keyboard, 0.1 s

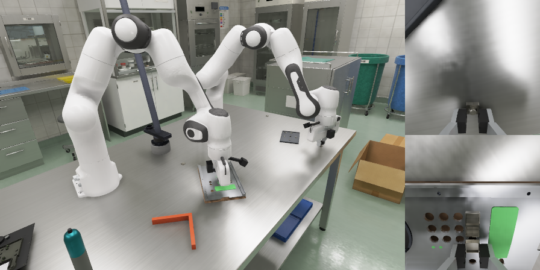R 43 554 805, 0 100 0, 13 0 -99, 16. L 574 565 1103, 0 100 0, 86 0 51, 14. Camera 585, -2 41 91, 100 5 0

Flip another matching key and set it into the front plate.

R> f1 w1 x15 L> f1
